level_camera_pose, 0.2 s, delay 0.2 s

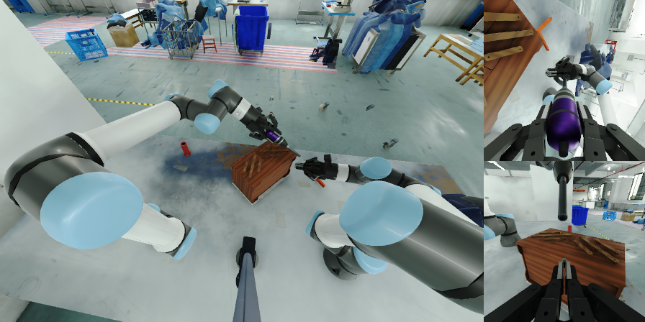R 277 623 439, -94 16 31, 32 0 95, 2. L 129 466 484, 79 56 -26, 58 -82 -1, 36. Camera 856, 0 80 60, 100 0 0
R569656360406516531532500595002 L532617371579556474558418499036

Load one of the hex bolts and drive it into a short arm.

R569656360406516532532500595001 L532616371579556474557418499026
